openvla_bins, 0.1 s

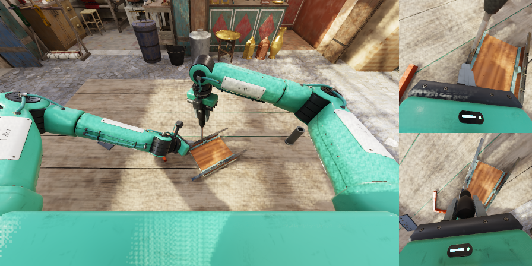R 12 -71 603, 1 62 79, 86 39 -32, 37. L -41 50 702, 51 3 86, 70 56 -44, 0. Base. Head 0 52. Camera 639, 0 -61 -79

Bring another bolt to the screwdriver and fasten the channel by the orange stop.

128 126 126 128 128 128 65 128 128 128 128 128 128 0 128 128 128 128 128
